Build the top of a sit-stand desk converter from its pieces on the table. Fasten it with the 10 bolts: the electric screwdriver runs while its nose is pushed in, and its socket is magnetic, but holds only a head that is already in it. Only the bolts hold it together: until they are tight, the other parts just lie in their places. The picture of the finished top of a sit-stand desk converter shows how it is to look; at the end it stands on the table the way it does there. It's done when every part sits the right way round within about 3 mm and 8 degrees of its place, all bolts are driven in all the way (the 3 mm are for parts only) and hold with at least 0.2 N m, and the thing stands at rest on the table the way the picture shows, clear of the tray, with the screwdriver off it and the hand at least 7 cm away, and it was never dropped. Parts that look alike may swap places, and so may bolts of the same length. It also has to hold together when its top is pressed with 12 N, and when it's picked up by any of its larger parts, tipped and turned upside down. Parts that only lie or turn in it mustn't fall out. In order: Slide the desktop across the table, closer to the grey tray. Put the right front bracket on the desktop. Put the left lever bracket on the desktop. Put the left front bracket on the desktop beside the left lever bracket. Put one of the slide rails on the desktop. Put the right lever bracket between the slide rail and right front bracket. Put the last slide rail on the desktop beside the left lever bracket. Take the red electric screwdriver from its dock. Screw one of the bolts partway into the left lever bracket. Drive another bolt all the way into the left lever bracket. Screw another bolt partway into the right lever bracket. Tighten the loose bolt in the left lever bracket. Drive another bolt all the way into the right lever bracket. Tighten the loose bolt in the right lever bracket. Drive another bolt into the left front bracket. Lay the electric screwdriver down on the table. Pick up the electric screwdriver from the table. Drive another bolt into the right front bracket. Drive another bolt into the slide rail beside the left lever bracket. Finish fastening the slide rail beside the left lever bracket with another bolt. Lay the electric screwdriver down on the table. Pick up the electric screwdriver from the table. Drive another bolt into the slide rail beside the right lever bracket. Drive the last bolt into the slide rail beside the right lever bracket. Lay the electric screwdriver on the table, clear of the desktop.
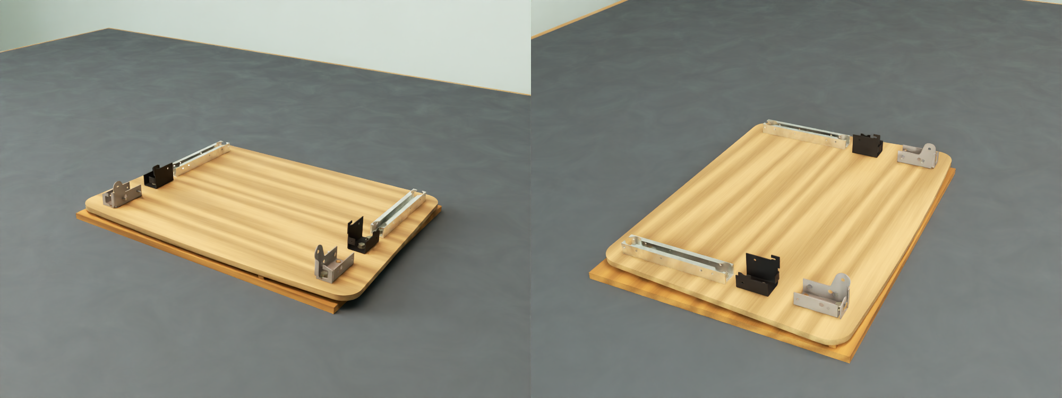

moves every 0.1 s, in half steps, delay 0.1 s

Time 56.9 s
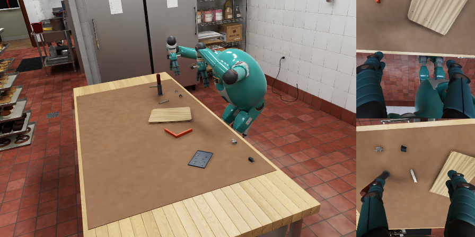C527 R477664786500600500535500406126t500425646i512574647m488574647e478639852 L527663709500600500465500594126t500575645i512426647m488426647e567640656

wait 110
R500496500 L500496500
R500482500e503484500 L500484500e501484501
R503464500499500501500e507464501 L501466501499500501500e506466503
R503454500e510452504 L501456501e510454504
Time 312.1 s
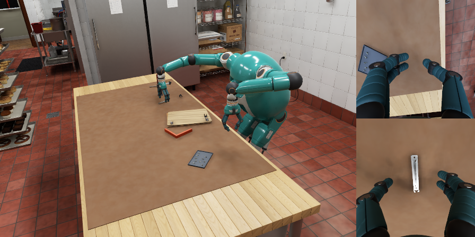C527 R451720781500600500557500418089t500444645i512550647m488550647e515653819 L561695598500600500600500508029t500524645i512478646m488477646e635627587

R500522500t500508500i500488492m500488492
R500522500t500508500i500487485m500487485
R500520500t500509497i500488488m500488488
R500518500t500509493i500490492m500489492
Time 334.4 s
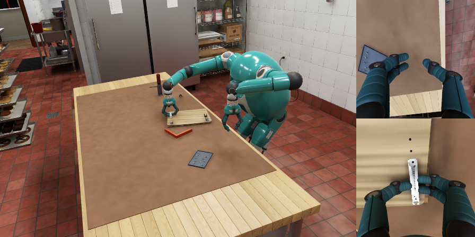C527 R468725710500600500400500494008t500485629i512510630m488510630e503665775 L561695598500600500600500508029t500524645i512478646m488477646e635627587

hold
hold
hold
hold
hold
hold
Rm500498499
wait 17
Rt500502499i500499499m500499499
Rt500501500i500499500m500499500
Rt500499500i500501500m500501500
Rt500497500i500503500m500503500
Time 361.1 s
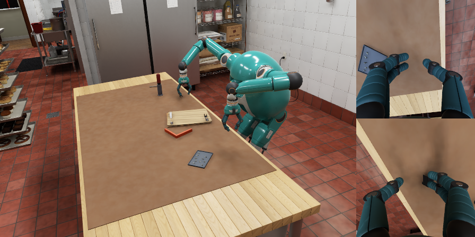C527 R496719802500600500400500495050t500465646i512533647m488533647e546623843 L561695598500600500600500508029t500524645i512478646m488477646e635627587

R513498501
R508498500
R504496499
R500494500
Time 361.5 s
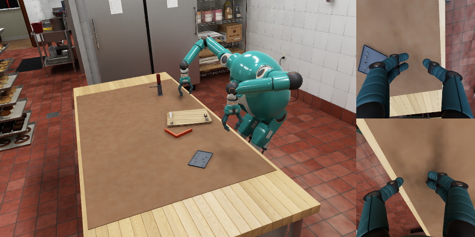C527 R498718802500600500400500495050t500465646i512533647m488533647e547621843 L561695598500600500600500508029t500524645i512478646m488477646e635627587

R500492500
R500490500
R500486500
R500480500
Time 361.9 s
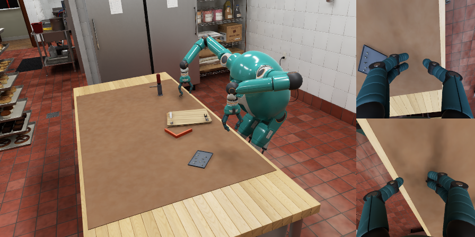C527 R498716802500600500400500495050t500465646i512533647m488533647e548620843 L561695598500600500600500508029t500524645i512478646m488477646e635627587

R500484500
hold
hold
R500500500
hold
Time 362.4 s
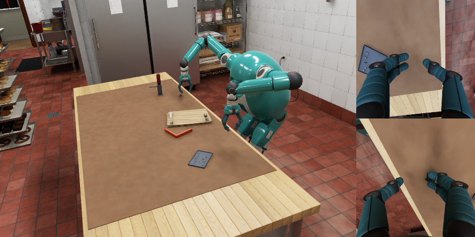C527 R498714802500600500400500495050t500465646i512533647m488533647e549618843 L561695598500600500600500508029t500524645i512478646m488477646e635627587

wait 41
R497500500
R479502504500504500500
R458502509500510500500
R439504513501514501500
R431506513501516501500
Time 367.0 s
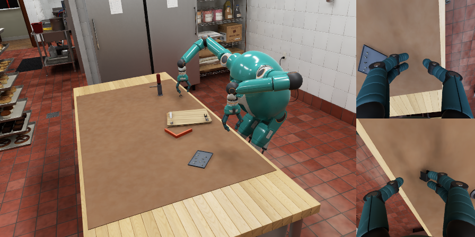C527 R490714804500600500400500501050t500465646i512533647m488533647e545624843 L561695598500600500600500508029t500524645i512478646m488477646e635627587

R451522510500512500500
R476536504500506500500
R493536501
R499526501
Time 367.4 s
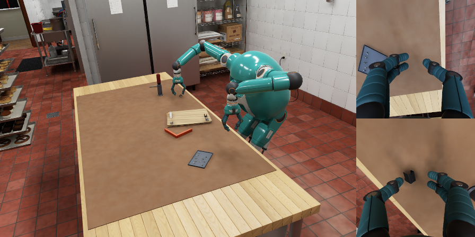C527 R483720805501600500400501507050t500465646i512533647m488533647e540633843 L561695598500600500600500508029t500524645i512478646m488477646e635627587

R500514500500500503500
R500504500
hold
hold
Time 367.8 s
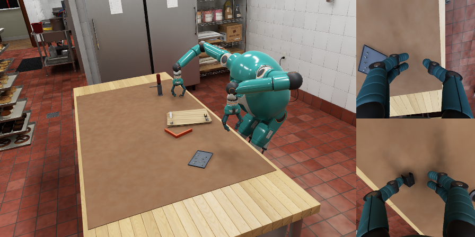C527 R483722805499600500400499507050t500465646i512533647m488533647e540633843 L561695598500600500600500508029t500524645i512478646m488477646e635627587

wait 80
R500500500500496500500
R500500500500490500500
R500498497500484500500
R500498494501478499500
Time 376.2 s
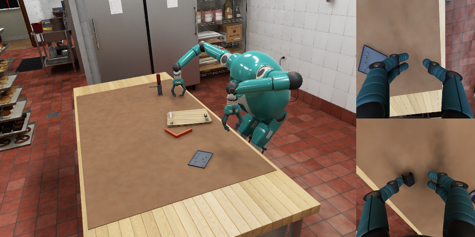C527 R482722805499600500400499502050t500465646i512533647m488533647e540633843 L561695598500600500600500508029t500524645i512478646m488477646e635627587

R499498493501474499500
R494498494499474499500
R491498494499480499500
R487498496500490500500
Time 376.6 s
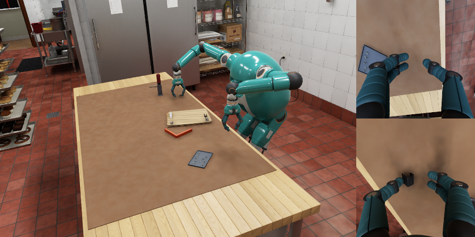C527 R482722804500600500401500484050t500465646i512533647m488533647e539635842 L561695598500600500600500508029t500524645i512478646m488477646e635627587

R486498497
R489498497
R492500497
R493502499t500501500e493500496
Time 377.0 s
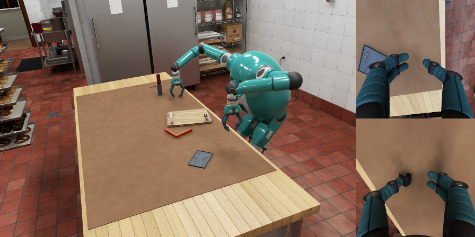C527 R479721803500600500402500481050t500465646i512533647m488533647e537637842 L561695598500600500600500508029t500524645i512478646m488477646e635627587

R494500500
R497498500
R500496500
R500490500
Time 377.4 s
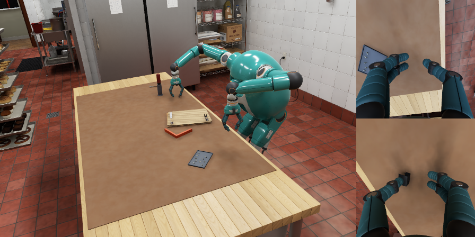C527 R478721803500600500402500481050t500465646i512533647m488533647e537636842 L561695598500600500600500508029t500524645i512478646m488477646e634627587

R500486500
R500482500
R499482501
hold
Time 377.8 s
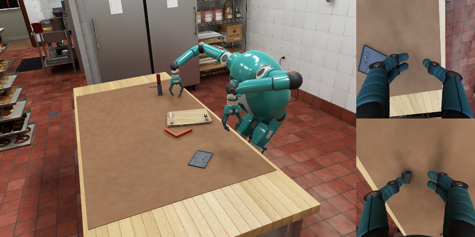C527 R478717803500600500402500481050t500466646i512533647m488533647e538634842 L561695598500600500600500508029t500524645i512478646m488477646e634627587

hold
hold
hold
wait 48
R507502501500512500500
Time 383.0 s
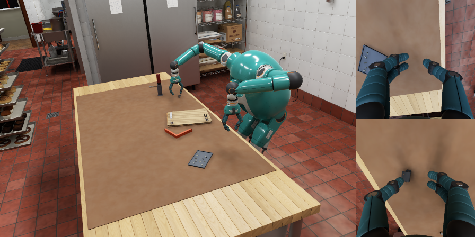C527 R478717804500600500402500481050t500466646i512533647m488533647e538634842 L561695598500600500600500508029t500524645i512478646m488477646e634627587

R514506506500528500500
R516514507500532500500
R513522507500528500500
R508524503500516500500
